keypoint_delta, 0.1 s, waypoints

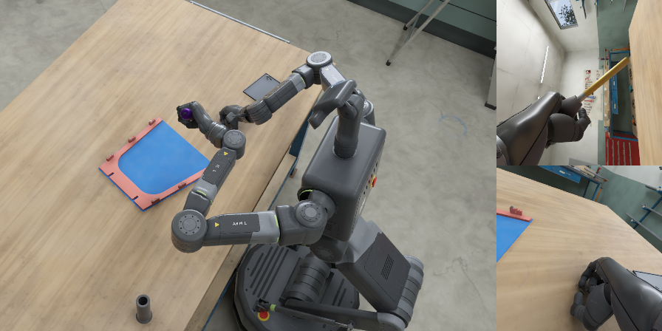R 108 1637 1363, -23 97 -9, -47 -3 88, 3, tips 18 34 104, 18 61 107, 7 43 74, -10 40 66, -21 39 59. L -73 1333 1138, -93 36 9, 11 49 -86, 0, tips 36 -63 103, 20 -35 71, 5 -34 71, -9 -30 67, -21 -29 65. Base. Camera 1631, 10 80 59, 99 -12 0

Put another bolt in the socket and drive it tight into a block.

R500508501499501504503501496t500501502i500498501m500500500r500500499l500500500 L499500502501500499501501499t499498500i501491486m499490488r498489486l501489482 B500500500
